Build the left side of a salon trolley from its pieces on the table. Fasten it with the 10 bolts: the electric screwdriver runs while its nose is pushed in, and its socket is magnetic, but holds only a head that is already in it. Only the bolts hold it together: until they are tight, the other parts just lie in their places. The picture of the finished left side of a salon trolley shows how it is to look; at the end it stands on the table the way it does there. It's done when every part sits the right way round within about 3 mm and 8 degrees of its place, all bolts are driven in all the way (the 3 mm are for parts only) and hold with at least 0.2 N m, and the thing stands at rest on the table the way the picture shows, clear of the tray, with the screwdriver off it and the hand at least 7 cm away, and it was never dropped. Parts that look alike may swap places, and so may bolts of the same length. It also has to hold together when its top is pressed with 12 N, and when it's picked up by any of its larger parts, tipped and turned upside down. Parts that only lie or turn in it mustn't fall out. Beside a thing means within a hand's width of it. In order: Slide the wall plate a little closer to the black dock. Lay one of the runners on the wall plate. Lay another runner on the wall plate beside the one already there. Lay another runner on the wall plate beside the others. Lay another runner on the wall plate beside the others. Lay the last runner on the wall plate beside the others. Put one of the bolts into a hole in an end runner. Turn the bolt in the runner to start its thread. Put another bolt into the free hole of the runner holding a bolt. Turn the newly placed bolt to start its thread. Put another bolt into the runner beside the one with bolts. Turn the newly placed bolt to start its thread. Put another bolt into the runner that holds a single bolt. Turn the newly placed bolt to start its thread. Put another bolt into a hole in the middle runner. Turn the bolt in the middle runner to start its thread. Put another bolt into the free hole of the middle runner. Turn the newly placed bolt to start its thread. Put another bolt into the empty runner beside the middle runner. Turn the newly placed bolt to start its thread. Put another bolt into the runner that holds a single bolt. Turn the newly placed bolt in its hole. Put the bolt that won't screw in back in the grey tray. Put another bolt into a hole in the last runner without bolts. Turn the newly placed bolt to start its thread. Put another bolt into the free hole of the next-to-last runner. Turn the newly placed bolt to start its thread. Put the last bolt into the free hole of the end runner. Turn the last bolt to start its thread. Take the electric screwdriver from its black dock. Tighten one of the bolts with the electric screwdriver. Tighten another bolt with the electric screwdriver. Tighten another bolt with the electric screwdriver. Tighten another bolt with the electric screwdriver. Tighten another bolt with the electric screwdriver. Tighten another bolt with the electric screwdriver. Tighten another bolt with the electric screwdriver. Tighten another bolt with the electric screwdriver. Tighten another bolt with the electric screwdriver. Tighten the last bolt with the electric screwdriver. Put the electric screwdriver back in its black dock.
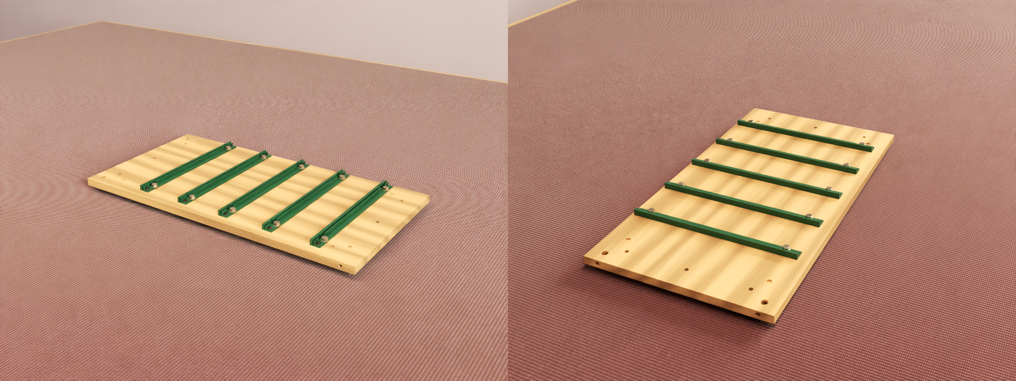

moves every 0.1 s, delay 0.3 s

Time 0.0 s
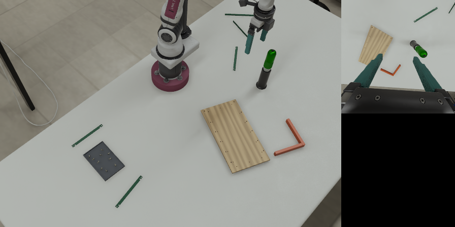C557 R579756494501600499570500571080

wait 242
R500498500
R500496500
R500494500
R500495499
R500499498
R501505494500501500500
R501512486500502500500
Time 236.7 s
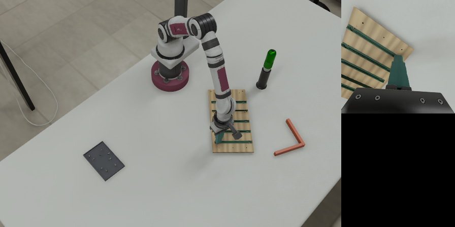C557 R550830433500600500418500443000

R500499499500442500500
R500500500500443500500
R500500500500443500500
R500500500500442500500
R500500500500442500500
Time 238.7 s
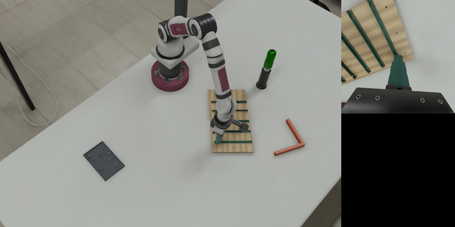C557 R551830433500600500436500423000

R499496502500504500500
R498493503
R497493505
R496495507
R497497505
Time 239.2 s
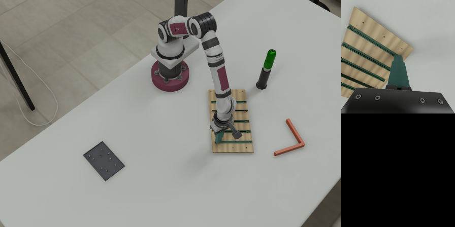C557 R550829434500600500413500450000

hold
hold
hold
hold
hold
hold
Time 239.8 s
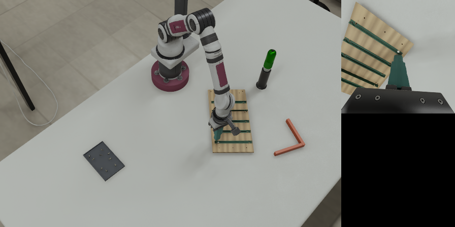C557 R549828436500600500413500450000

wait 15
R500499500500499500500
R500500500500498500500
R500500500500493500500
R500500500500484500500
R500500500500474500500
R500500500500465500500
R500500500500458500500
R500500500500455500500
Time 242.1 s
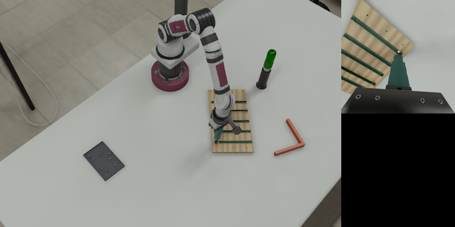C557 R549827436500600500423500436000

R500500500500453500500
R500499500500453500500
R501499500500453500500
R501500501500453500500
R500501500500453500500
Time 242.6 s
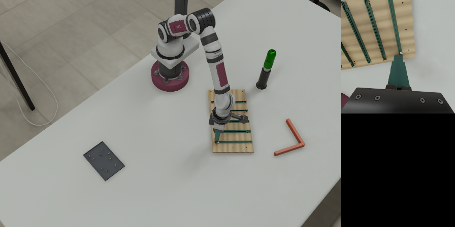C557 R549827436500600499491499400000

R500500500500453500500
R500500500501453500500
R500500500501453500500
R500500500500453500500
R500500500500453500500
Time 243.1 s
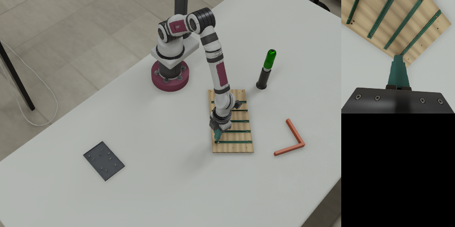C557 R549827437500600499569499428000

R500500500500453500500
R500500500500453500500
R501500500500453500500
R501500500500453500500
R500500500500453500500
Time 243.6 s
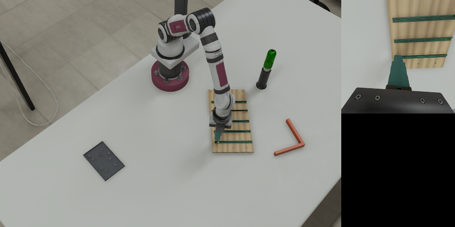C557 R549827437500600499600500496000

R500500500500452500500
R500500500500452500500
R500500501500453500500
R500500501499453500500
R501500500499453500500
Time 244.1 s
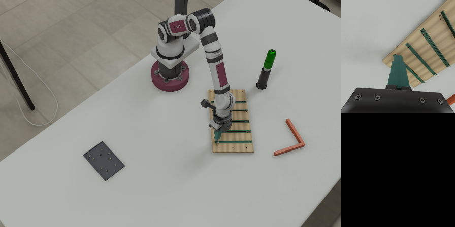C557 R549827436501600500561500579000

R501499500500453500500
R500499500500453500500
R500500500500453500500
R500500500500453500500
R500500500500452500500
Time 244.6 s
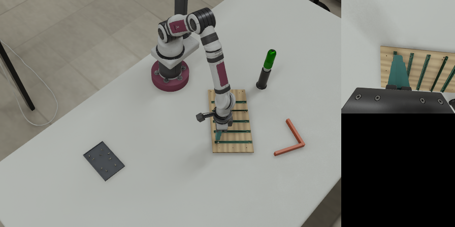C557 R549827436501600500481500598000

R500500500500452500500
R500500500500453500500
R500500500500454500500
R500500500500458500500
R500500500500465500500
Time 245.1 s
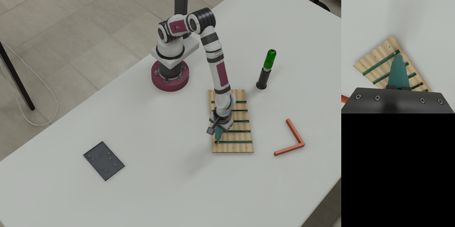C557 R549827436500600500413500549000

R500500500500475500500
R501500500500485499500
R501500500500493499500
hold
hold
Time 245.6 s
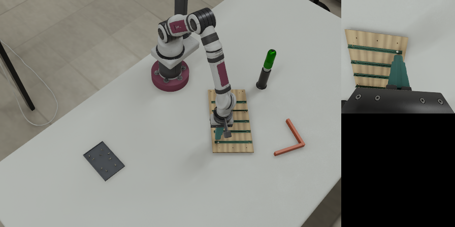C557 R550827436500600500401500489000

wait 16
R500501499
R501503497
R502504496
R502505494
R501505494
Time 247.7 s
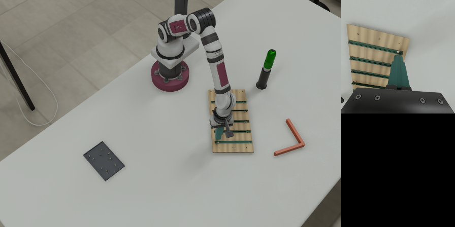C557 R550828436501600500401501486000

R500504496
R501503497
R501503498
hold
R500501500
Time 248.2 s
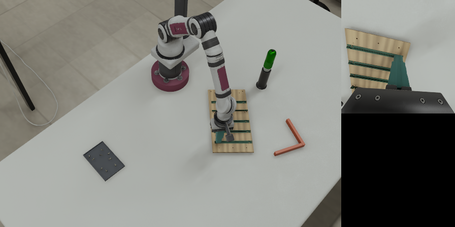C557 R550830433501600500401501486000

hold
R499502501
R498502501500502500500
R498502501500513501500
R498502501500526501500
R499502500500541500500
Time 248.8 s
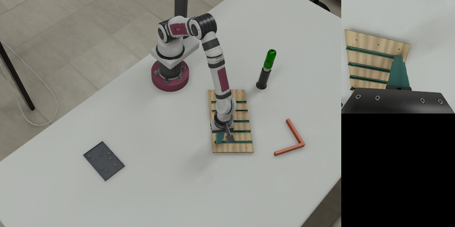C557 R550830433501600500401501487000

R500501500500552500500
R500501500500557500500
R500501500500558500500
R500502500500558500500
R500502500500558500500
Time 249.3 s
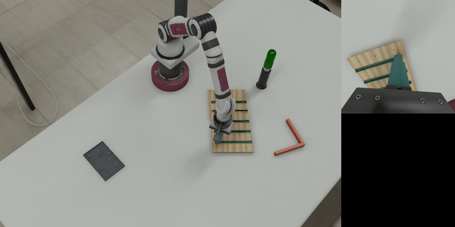C557 R550831433500600500418501557000

R500502500500558500500
R500502500500558500500
R500502500500558500500
R500502500501558500500
R500502500501559500500
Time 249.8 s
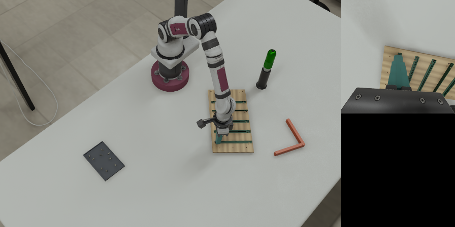C557 R549831433501600499509501600000

R500502500500559500500
R500502500500558500500
R500501500500558500500
R499502500500558500500
R499502500500558500500
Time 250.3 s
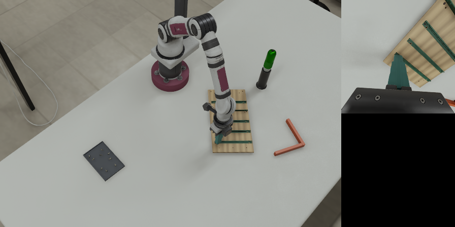C557 R549831434501600499586500551000

R500502501500558500500
R500502501500558500500
R500502500500558500500
R499502500501558500500
R500502500500559500500
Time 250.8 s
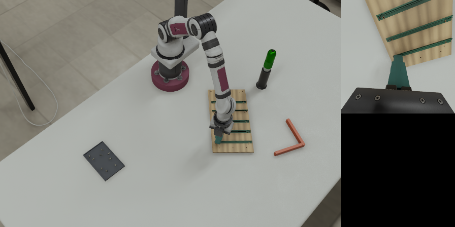C557 R550831434500600499582499443000

R500502501500558500500
R500502501500558500500
R499502501500558500500
R499501500500558500500
R500501500500556500500
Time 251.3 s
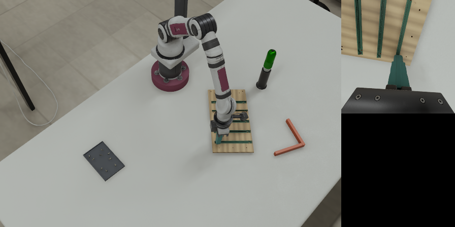C557 R550831434500600500491500400000

R500502500500547500500
R500501501500536500500
R500500501500520500500
R500499500500502500500
R500498500500478500500
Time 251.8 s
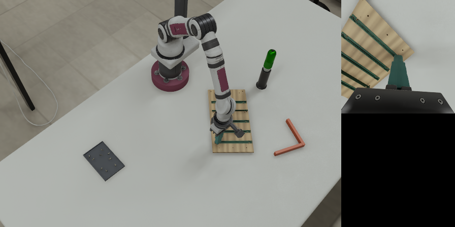C557 R550831433500600500417500444000

R500498500499458500500
R500499500499446500500
R500500500500443500500
R500500500501442500500
R500500500500442500500
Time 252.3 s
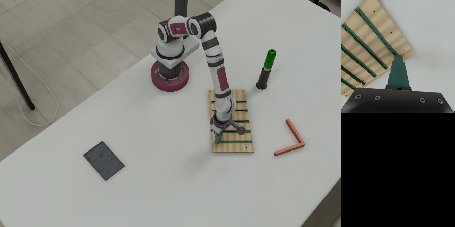C557 R550830433500600499450499413000

R500500500500442500500
R500500500500443500500
R500501500500443500500
R500501500500448500500
R500502500500467500500
